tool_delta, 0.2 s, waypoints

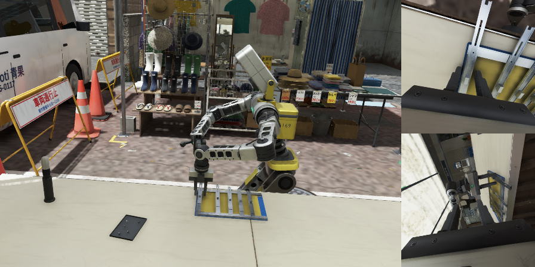R 27 699 1642, 8 0 -100, 1 100 0, 40. L 39 825 1429, 0 100 0, 100 0 -4, 32. Base. Camera 1608, 2 34 94, 100 -5 0

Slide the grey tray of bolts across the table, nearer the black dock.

R500500500500500500500 L495501487500500500500
